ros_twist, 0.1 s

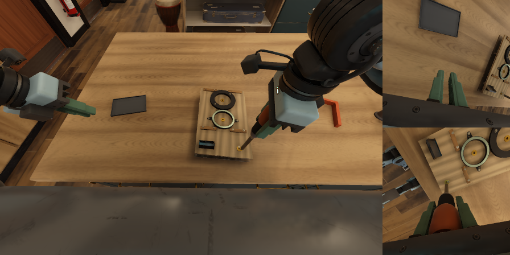R 374 -166 191, 1 3 -100, 97 -26 0, 37. L 424 284 175, 32 -32 -89, 9 -93 36, 11. Base. Camera 204 1 464, 51 1 -86, 1 -100 0

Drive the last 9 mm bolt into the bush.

right_twist: {linear: {x: 0.001, y: 0.000, z: -0.014}, angular: {x: 0.00, y: 0.00, z: 0.00}}
right_gripper: {position: 0.000}
left_twist: {linear: {x: 0.000, y: 0.000, z: 0.000}, angular: {x: 0.00, y: 0.00, z: 0.00}}
left_gripper: {position: 0.011}
cmd_vel: {linear: {x: 0.000, y: 0.000}, angular: {z: 0.00}}
